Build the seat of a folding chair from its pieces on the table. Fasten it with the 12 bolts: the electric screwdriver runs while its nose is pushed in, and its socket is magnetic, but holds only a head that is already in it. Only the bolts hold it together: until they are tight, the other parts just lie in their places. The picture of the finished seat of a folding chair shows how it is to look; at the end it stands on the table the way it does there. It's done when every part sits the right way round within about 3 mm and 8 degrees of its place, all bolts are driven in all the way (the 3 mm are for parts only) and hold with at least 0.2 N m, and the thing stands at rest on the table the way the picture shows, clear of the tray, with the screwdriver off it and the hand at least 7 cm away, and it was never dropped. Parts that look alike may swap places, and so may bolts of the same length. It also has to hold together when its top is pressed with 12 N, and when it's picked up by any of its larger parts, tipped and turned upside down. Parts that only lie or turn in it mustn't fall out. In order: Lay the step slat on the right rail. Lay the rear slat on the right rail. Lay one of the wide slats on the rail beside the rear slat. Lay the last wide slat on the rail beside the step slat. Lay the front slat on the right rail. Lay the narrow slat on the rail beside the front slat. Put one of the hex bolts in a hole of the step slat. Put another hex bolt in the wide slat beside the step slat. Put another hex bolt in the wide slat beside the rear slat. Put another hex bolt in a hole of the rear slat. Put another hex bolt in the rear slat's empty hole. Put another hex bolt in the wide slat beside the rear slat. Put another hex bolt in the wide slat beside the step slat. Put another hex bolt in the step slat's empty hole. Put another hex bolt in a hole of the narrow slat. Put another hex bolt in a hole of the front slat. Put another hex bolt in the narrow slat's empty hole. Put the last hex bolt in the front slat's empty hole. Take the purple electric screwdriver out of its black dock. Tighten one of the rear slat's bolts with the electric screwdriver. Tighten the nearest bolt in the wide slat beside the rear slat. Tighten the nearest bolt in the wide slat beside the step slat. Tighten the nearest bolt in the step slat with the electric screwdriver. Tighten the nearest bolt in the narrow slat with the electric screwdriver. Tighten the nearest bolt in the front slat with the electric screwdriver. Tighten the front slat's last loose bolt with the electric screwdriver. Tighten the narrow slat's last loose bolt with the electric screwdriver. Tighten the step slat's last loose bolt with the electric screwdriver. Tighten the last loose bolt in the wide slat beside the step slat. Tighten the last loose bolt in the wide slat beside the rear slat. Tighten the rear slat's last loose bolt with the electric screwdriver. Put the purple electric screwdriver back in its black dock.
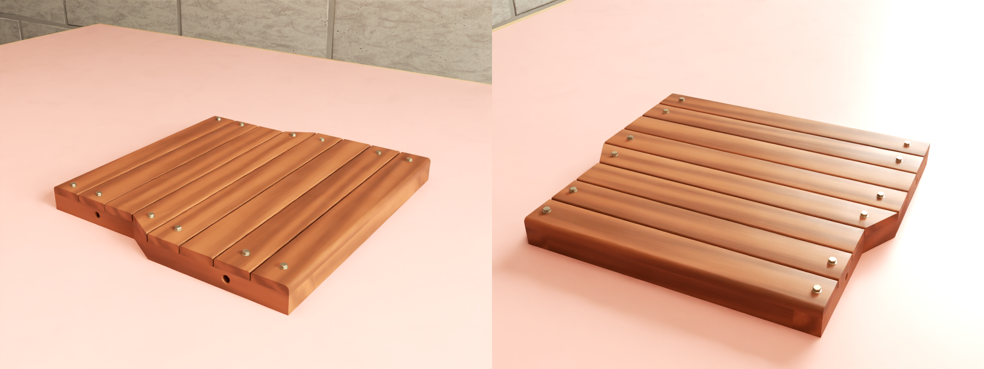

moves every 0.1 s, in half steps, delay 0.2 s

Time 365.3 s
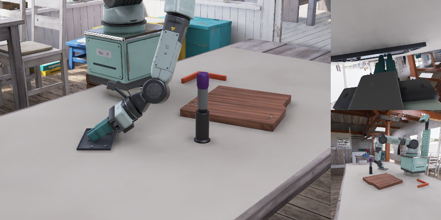C520 R444639583417556493509500400007e512534619

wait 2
R500494502
R500488502
R500480500
R500474498
R500474500
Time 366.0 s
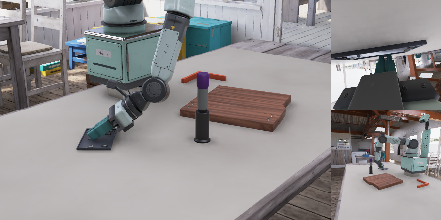C520 R444638583417556493509500400006e512532619

R500480500
R500490500500500502500
hold
hold
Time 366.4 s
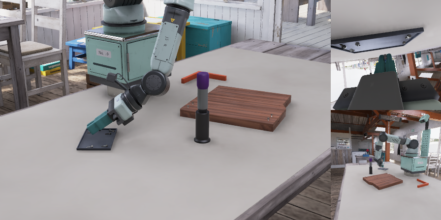C520 R444633583417556493509500400006e512528620

hold
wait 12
R502496502
R506490506500500498500
R517486517502502494500
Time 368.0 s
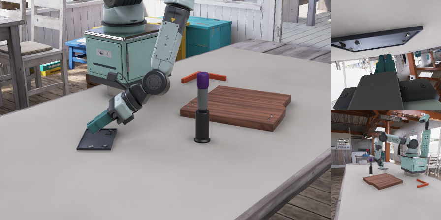C520 R444633583417555493509500400006e512528620

R530482530501504490500
R550482547501508486500
R567484563501510482500
R578486575500510478500
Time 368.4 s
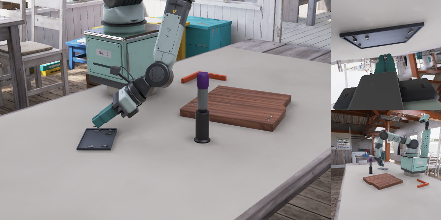C520 R449629588420560494507500400006e513522622

R578490577500510476500
R580490576500512472500
R584490574502514470500
R585492570500514468500
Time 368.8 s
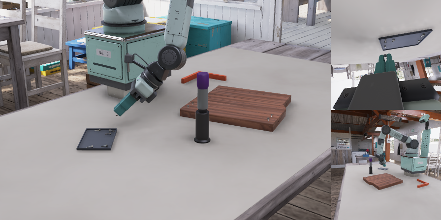C520 R465627603430572500500499400006e514509629

R585492564498514466500
R584494554498516466500
R589496544497516464500
R593498533495516464500
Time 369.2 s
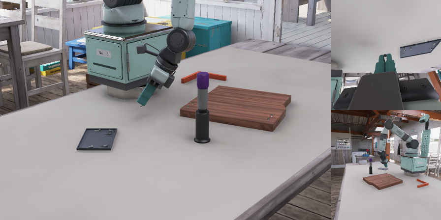C520 R482625618449586504490499401006e512497636

R594498523494514466500
R601498515494514466500
R605496506492514467500
R612498502492516469500
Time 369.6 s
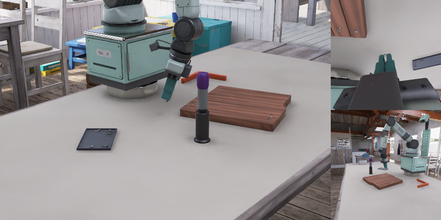C520 R502624624472596505479499402006e507489639

R610500498492514471500
R612504496492512473500
R612504494492510475500
R612504496490510479500
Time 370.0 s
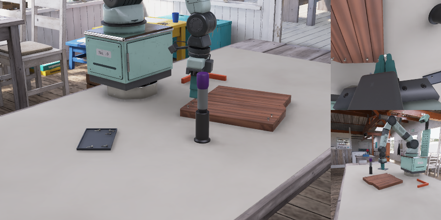C520 R525624625494600501469499405006e507488641

R612504498490510479500
R614504500491508481500
R610504502493508482500
R611504504493508482500
